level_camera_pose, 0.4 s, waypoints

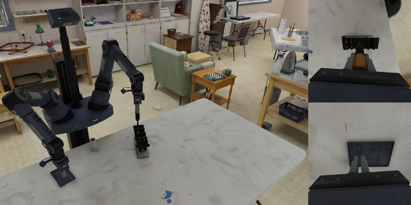R -522 1039 957, 2 100 1, -73 1 68, 7. L -99 777 1264, 0 100 0, -10 0 99, 28. Base. Camera 1081, 1 50 87, 100 -1 0
R370760489502600501427501568007 L475694566500600500490500599028 B500500500

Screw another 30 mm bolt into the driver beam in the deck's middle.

R369760489500600500424500565009 L475694566500600500490500599000
